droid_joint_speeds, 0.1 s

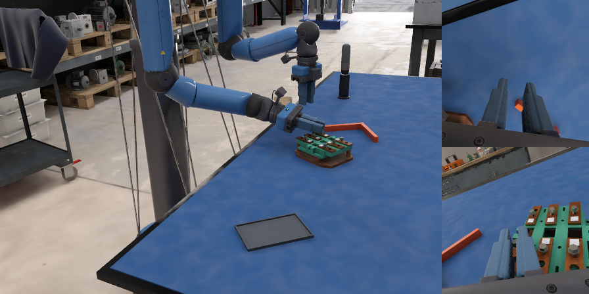R joints -52 -8 79 -90 -50 -66, 466 1 73, 98 1 -20, -2 -99 -15, 10. L joints -9 -10 118 1 -108 -17, 365 168 97, 0 -1 -100, 44 90 -1, 22. Torso joints 716. Base. Camera 852 -1228 559, -47 79 -39, 87 49 -6

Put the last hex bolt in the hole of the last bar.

[-0.02, -0.02, 0.01, 0.00, -0.01, 0.01, 0.73, 0.00, 0.00, 0.00, 0.00, 0.00, 0.00, 0.76, 0.000, 0.000, 0.000, 0.00]
